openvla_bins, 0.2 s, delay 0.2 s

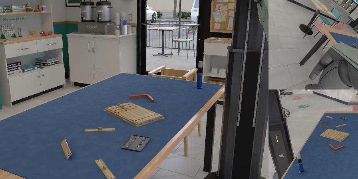R 555 261 1018, -2 97 25, -98 3 -20, 4, tips 20 40 148, 21 73 150, 8 52 90, -13 48 80. Base. Camera 637, -1 -96 -28

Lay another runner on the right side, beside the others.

111 127 131 129 134 130 9 128 128 128 128 128 128 128 128 128 128 128 128 130 128 127
